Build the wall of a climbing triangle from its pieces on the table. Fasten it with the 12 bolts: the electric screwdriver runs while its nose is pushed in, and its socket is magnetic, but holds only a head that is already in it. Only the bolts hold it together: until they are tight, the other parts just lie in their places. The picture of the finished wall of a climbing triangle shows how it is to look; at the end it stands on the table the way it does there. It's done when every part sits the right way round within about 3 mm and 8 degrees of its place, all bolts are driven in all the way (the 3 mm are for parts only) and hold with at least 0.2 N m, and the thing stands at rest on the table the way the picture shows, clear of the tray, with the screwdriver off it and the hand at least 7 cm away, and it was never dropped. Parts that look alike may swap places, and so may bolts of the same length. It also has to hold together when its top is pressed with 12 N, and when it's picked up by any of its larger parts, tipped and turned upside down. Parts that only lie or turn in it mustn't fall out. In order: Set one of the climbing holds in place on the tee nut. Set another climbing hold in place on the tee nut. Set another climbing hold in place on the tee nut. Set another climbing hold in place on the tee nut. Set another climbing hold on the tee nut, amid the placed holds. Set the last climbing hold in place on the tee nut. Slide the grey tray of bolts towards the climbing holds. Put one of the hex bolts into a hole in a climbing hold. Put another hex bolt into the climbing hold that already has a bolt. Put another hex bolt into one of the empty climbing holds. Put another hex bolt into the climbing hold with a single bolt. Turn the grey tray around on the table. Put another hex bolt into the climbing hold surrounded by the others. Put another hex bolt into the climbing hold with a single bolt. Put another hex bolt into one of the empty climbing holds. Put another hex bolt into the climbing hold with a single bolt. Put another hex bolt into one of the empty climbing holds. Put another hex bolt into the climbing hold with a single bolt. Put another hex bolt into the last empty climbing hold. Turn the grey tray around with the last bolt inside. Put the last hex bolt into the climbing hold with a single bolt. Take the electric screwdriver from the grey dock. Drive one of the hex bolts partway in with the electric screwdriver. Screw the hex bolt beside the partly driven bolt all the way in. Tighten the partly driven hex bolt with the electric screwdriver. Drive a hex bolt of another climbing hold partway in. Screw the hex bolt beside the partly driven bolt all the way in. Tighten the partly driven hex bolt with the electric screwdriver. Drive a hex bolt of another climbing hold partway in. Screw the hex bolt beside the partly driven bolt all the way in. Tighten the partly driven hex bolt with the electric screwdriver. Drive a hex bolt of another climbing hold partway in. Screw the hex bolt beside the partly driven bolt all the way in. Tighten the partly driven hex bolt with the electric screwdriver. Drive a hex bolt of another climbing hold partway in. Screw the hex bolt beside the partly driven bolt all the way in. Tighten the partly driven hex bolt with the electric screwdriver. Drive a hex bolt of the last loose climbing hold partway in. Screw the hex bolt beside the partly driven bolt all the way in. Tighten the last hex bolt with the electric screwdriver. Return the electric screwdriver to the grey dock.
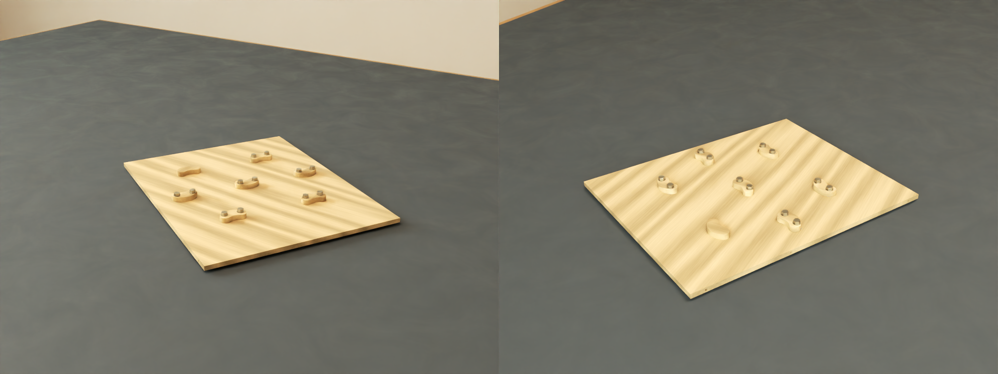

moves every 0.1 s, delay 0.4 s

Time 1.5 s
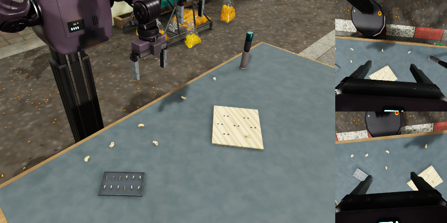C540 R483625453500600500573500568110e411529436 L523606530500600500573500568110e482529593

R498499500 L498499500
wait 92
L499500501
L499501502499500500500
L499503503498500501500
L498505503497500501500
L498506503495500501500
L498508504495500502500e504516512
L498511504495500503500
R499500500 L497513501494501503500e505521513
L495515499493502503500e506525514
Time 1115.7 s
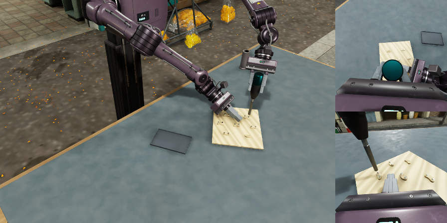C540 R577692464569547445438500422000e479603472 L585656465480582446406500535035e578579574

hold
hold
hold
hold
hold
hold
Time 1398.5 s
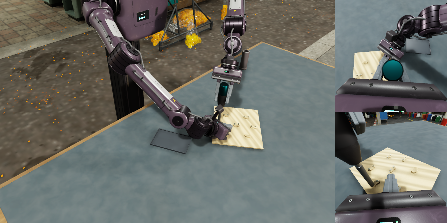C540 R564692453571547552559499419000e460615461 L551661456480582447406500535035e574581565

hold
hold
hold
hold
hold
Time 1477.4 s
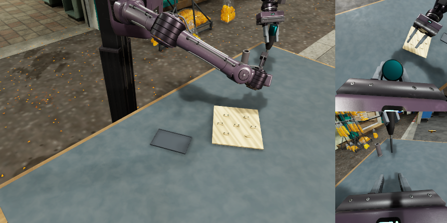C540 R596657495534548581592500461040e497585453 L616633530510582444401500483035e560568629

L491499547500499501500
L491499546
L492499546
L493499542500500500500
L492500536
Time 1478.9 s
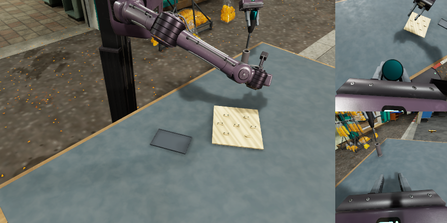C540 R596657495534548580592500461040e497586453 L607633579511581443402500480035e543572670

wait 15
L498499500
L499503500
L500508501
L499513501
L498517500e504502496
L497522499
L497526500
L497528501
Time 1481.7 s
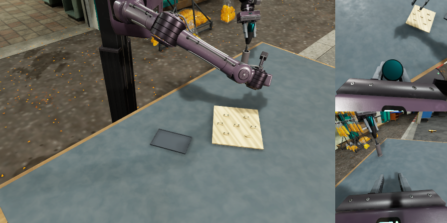C540 R596657495534548580592500461040e498585453 L607652579511581443402500480035e545578670

L498506500
L499506500
L499506500
L499505501
hold
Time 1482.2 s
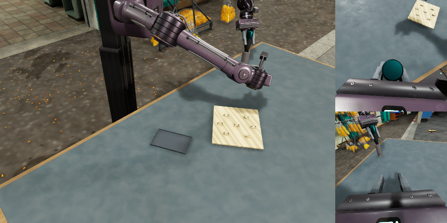C540 R596657495534548580592500461040e498585453 L607659579511581443402500480035e546580669

L498499501501500500500
hold
hold
hold
hold
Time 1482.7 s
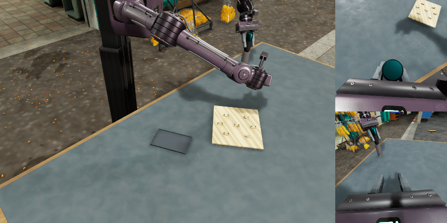C540 R596657495534548580592500461040e498585453 L608662578511581443402500480035e546581669

hold
hold
hold
L498500501500500500529
hold
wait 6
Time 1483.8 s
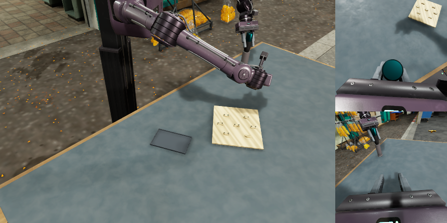C540 R596657495534548580592500461040e498585453 L608662578512581443402500480035e546581669

L499496502
L498492505
L497485510
L495477516
L494471520
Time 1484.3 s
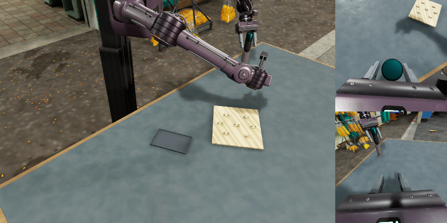C540 R596657495534548580592500461040e498585453 L607662579511582443402500480064e547581669

L495468521
L496468521
L496470521
L496475517
L497483512e496493502
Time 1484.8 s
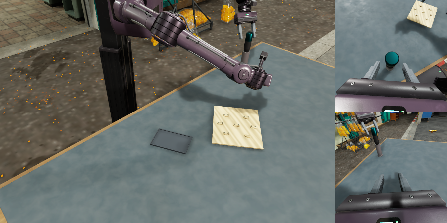C540 R596657495534548581592500461040e498585453 L606651587512582443402500480064e541579674

L498491507
L499496502
hold
hold
hold
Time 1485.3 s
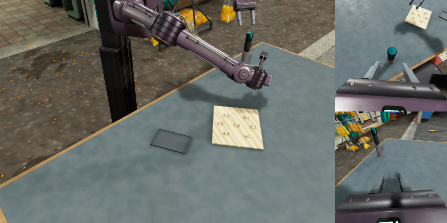C540 R596657495534548580592500461040e498585453 L604638596512582443402500480064e535576680

hold
L498499500
hold
hold
hold
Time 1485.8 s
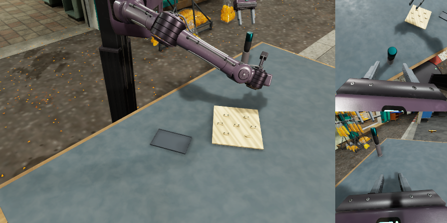C540 R596657495534548580592500461040e498585453 L604638596512582443402500480064e534576680

hold
hold
hold
hold
hold
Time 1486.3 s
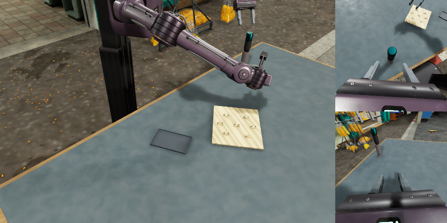C540 R596657495534548580592500461040e498585453 L604638596512582443402500480064e534576680

done
